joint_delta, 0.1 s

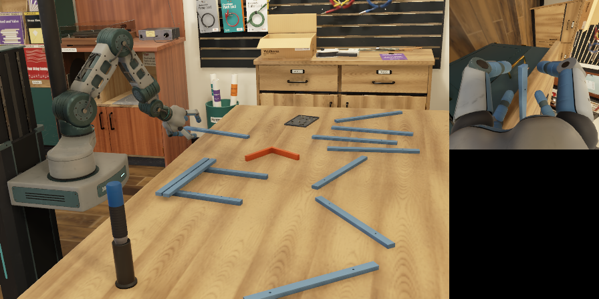R joints -113 51 36 123 -12 -36 31, 190 651 778, 23 81 -54, 78 17 60, 74, tips 0 -46 157, 46 0 157, 0 47 157, -46 0 157. Torso joints 472. Base. Camera 1007 -1332 1400, -30 90 -32, 95 30 -5

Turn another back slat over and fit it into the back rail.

R530436436394571829574491t500505500i492500499m500492499r508500499 B500500500
